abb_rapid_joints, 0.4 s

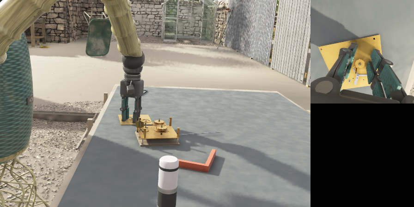R joints 136 5 47 117 -49 -45 3, 557 105 24, -1 1 -100, -95 30 1, 32. Torso joints 430. Camera 636 -1192 428, 1 97 -26, 100 0 5
MoveAbsJ [136.3,4.6,47.1,116.7,-49.3,-44.9,3.0], vmax, fine, tool0;
g_MoveTo 32.2;
Set_torso [430.5];

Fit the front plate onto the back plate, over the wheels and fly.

MoveAbsJ [136.2,4.6,47.1,116.6,-49.3,-44.9,3.0], vmax, fine, tool0;
g_MoveTo 31.0;
